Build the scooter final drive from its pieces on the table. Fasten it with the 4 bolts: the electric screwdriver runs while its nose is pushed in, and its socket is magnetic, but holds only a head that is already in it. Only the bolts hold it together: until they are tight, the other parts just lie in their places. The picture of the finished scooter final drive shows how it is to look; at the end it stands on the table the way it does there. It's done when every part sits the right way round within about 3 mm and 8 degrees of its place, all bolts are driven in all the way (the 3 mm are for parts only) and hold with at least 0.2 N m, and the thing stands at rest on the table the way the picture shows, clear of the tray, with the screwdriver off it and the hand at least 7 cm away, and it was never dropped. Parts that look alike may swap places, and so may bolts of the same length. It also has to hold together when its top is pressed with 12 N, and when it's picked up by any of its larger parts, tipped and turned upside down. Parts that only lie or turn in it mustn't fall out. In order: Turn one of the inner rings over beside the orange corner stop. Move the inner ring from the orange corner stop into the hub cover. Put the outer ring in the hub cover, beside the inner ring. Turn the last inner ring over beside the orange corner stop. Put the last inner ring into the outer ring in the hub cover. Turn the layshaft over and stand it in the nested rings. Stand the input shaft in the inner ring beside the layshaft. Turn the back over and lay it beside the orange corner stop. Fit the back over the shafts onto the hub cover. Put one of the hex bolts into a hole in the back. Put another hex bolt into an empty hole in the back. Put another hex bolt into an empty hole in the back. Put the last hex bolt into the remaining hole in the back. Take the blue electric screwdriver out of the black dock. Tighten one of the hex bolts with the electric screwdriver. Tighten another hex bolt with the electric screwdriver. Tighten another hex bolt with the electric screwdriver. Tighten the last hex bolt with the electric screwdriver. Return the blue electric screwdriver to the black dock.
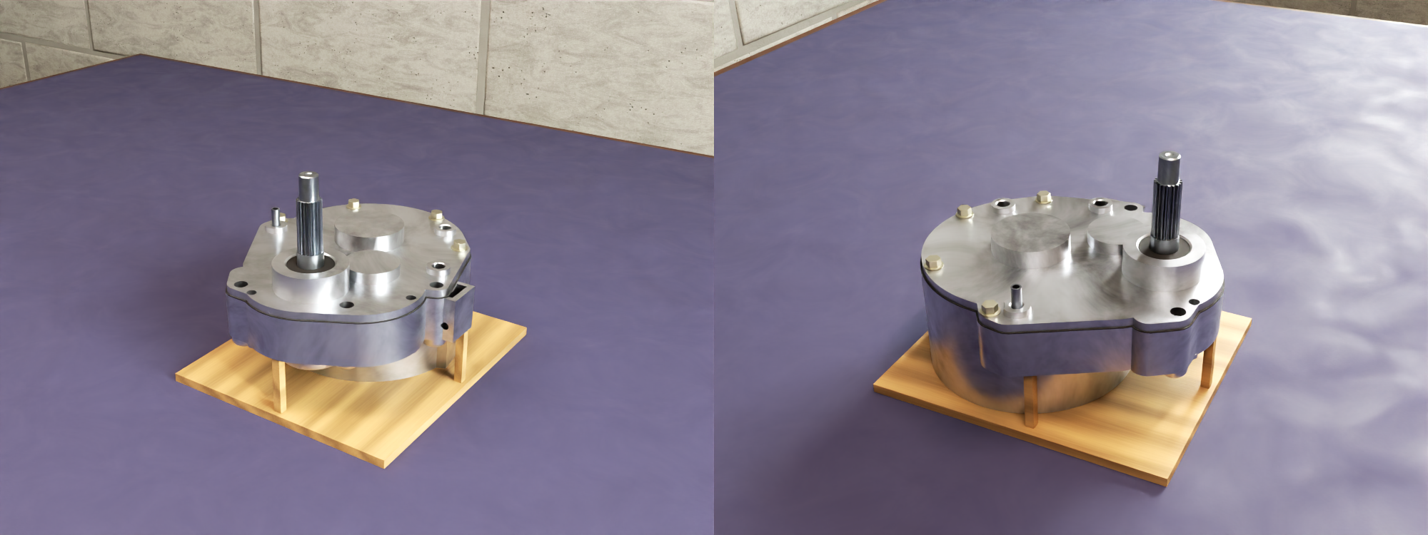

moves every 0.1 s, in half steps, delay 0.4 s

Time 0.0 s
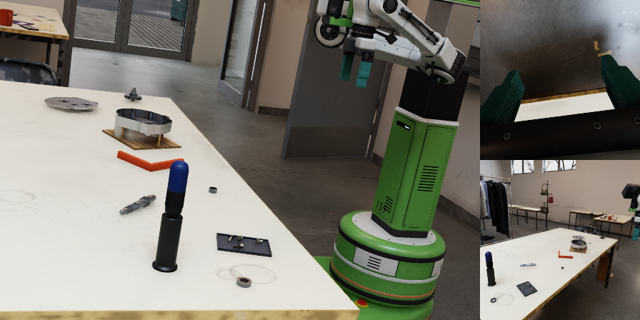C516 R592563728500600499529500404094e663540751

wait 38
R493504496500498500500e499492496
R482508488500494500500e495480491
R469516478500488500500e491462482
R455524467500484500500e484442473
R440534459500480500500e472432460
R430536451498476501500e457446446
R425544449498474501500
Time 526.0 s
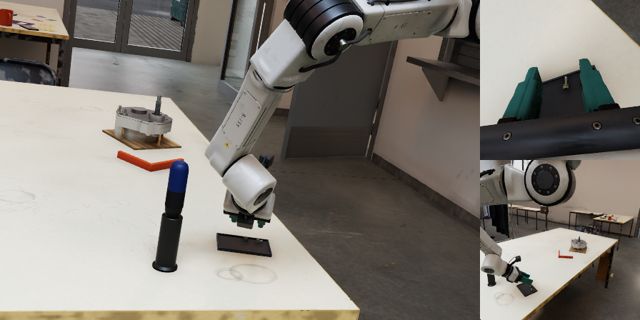C516 R524624583512559580599500485046e530511507

hold
hold
hold
hold
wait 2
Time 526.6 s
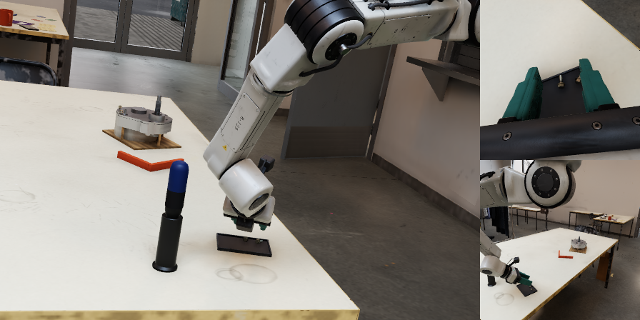C516 R525624582515557581598500481046e531513506

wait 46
R500500500500500500471
R500504500e507508494
R499512502
R497518505
R495522505e506526500
R497524503
R499524502
R498520501e508522498
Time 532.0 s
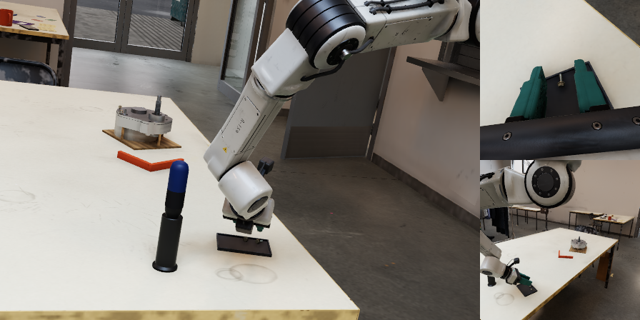C516 R524626583515557581598500481026e531516506

R500512500
hold
hold
R500500500
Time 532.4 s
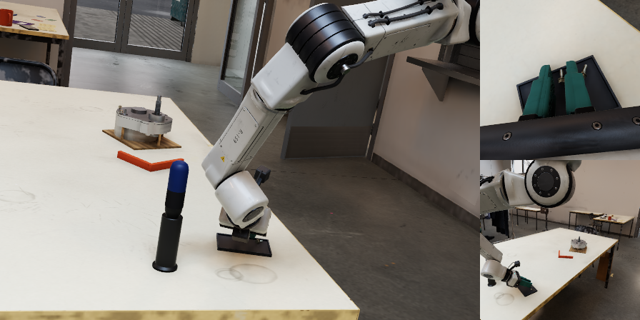C516 R524631583516557581598500481017e533520506

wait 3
R500502500
R500504500
R500506500
R500506500500502500500
R500506500
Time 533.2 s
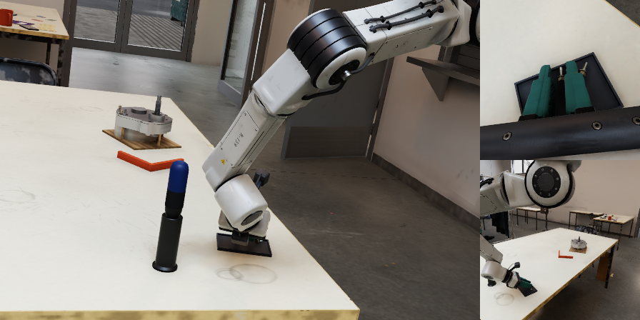C516 R524632583515557581598500481017e533522505

R500504500
R500504500
R500500500
hold
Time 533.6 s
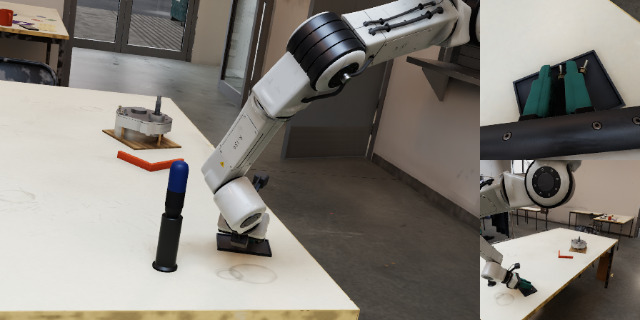C516 R524633583516557580598500481017e533523506

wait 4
R500500500500500500497
R500500500500500500496
R500500500500500500508
hold
R500500500500500500497
hold
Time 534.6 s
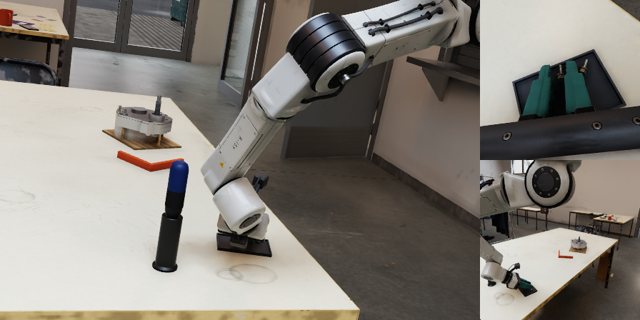C516 R524633583516557581598500481017e533523506

hold
hold
R501500502500500500508
R501500502500500500497
hold
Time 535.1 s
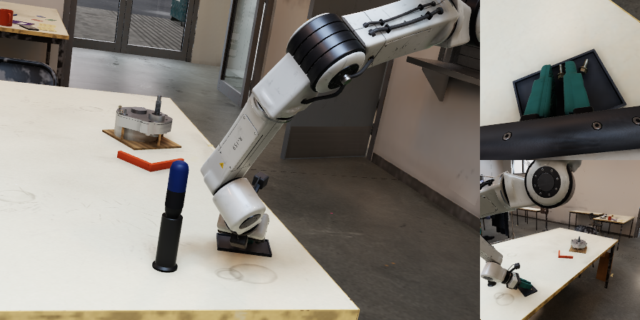C516 R523633583516557581598500481015e534523506

hold
R502500499500500500508
R502500499500500500508
R500500500500500500497
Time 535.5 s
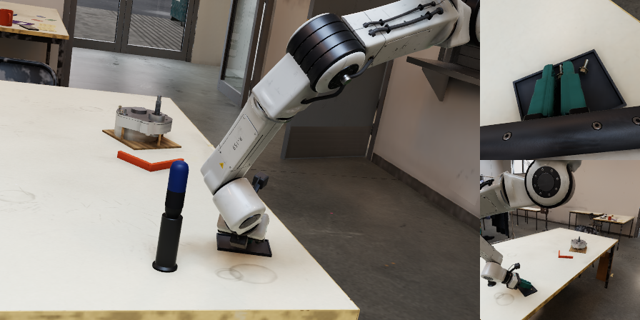C516 R523633583516557581598500481010e534524506

R500500500
hold
R500500500500500500497
hold
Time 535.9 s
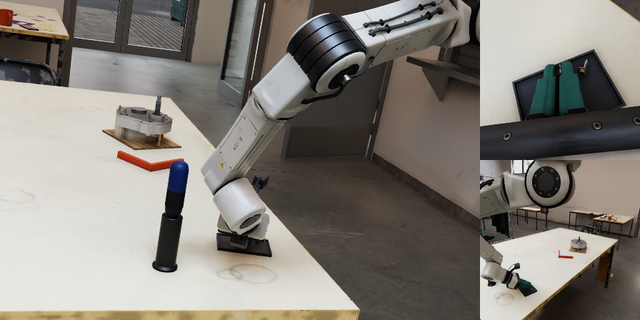C516 R524633583516557581598500481007e534524506

hold
hold
hold
hold
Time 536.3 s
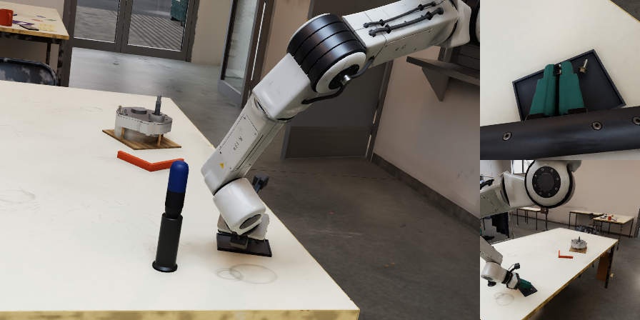C516 R524633583516557581598500481007e534524506

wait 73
R502496499
R502488499
R500480500e505486488
R500476500
R500478500
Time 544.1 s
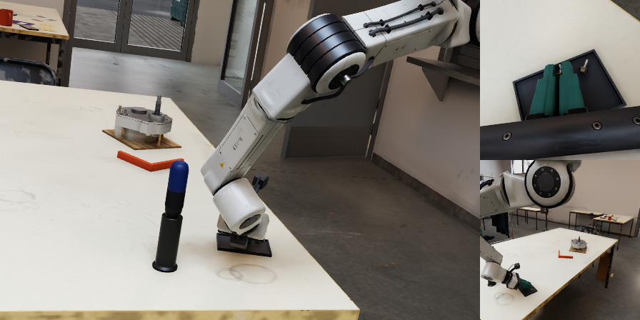C516 R524633583516557581598500481008e534523506

R501480502
R501484502
hold
R500498500
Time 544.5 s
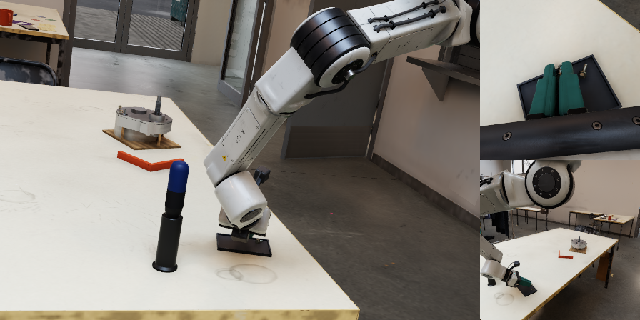C516 R524629583516557581598500481008e534520504

hold
hold
hold
B500498500
